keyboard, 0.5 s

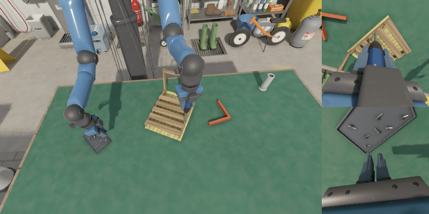R -352 738 366, 18 98 6, -27 -1 96, 11. L 79 566 408, 0 100 2, -96 0 -27, 34. Base. Camera 802, -5 81 58, 100 6 0

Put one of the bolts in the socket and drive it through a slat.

R> a26 f1 s23 k6 q33 j4 L> x10
